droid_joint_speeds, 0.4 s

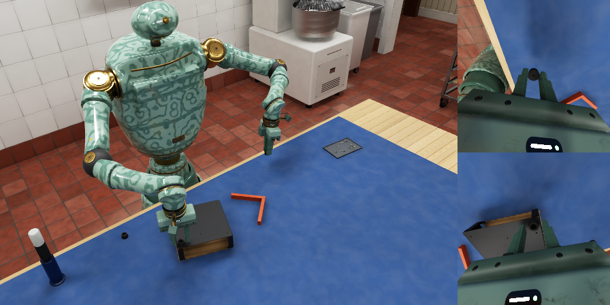R joints 70 29 -59 66 99 -115 -93, 595 -255 94, 0 0 -100, -35 -94 0, 33. L joints 46 63 -54 120 101 -101 -28, 391 283 81, 0 -12 -99, 94 -33 4, 23. Torso joints 302. Base. Camera 1364 -574 1008, -67 46 -59, 59 81 -5

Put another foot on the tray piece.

[0.02, 0.20, 0.19, 0.41, 0.52, -0.08, 0.11, 0.63, 0.05, -0.11, 0.30, -0.06, 0.54, 0.49, -0.12, 1.00, 0.000, 0.000, 0.000, 0.000]
